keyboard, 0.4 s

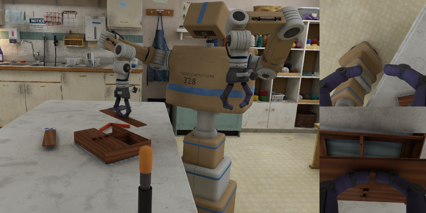R -165 356 1282, 1 100 0, 68 0 -74, 2, tips 0 -10 130, 0 9 130. L 277 225 967, 5 100 -1, -87 4 -48, 32, tips 0 25 131, 0 -24 131. Base. Camera 506, 1 23 97, 100 -3 0

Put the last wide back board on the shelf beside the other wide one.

R> a24 f43 w1 k1 l1 x2 L> a1
